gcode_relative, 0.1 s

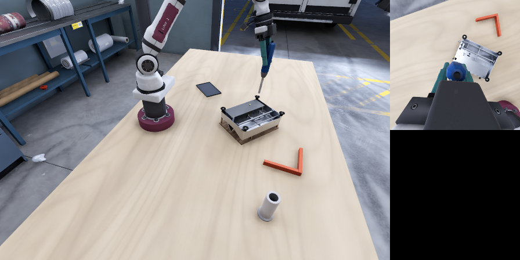R 446 209 265, 31 -15 -94, -42 -91 1, 29. Camera 400 -648 591, -23 71 -66, 95 30 0

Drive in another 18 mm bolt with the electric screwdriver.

G91 G1 X0.8 Y0.6 Z-0.1 A0.0 B-0.2 C0.3 S0.4
